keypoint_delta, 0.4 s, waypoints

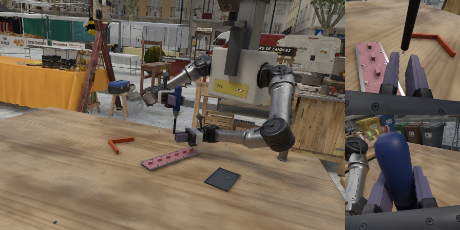R 44 235 1029, 49 -2 -87, -87 0 -49, 31. L 61 409 1045, -95 5 -30, -30 1 95, 14. Base. Camera 501, 2 28 96, 100 -9 0

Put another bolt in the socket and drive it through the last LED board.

R534544532474500486528500516 L580495518511571548498570546 B500500500
